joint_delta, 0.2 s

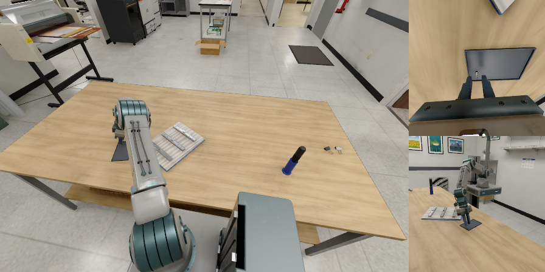R joints 61 69 19 61 1 45 -72, 550 -495 38, 33 10 -94, -30 95 0, 21. Torso joints 534. Base. Head -80 47. Camera -62 71 785, 12 -67 -73, -98 -17 0

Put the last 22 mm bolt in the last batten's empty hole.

R500503500498500499500494 B500500500
